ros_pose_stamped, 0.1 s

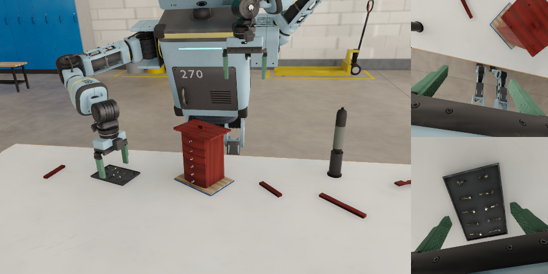R 490 -255 34, 0 0 -100, -96 29 0, 108. L 356 189 334, 0 0 -100, 0 -100 0, 110. Base. Camera 1452 287 575, -90 -20 -38, -20 98 -4
right_pose: {position: {x: 0.4897, y: -0.2553, z: 0.0344}, orientation: {x: 0.597, y: -0.802, z: -0.001, w: 0.002}}
right_gripper: {position: 0.1077}
left_pose: {position: {x: 0.3557, y: 0.1895, z: 0.3344}, orientation: {x: -1.000, y: 0.000, z: 0.000, w: 0.001}}
left_gripper: {position: 0.1100}
base: {forward: 0.0000, left: 0.0000, turn_left: 0.000}

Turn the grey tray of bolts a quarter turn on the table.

right_pose: {position: {x: 0.4891, y: -0.2561, z: 0.0214}, orientation: {x: 0.597, y: -0.802, z: 0.000, w: 0.002}}
left_pose: {position: {x: 0.3557, y: 0.1897, z: 0.3344}, orientation: {x: -1.000, y: -0.001, z: 0.000, w: 0.001}}
base: {forward: -0.0001, left: 0.0000, turn_left: 0.000}
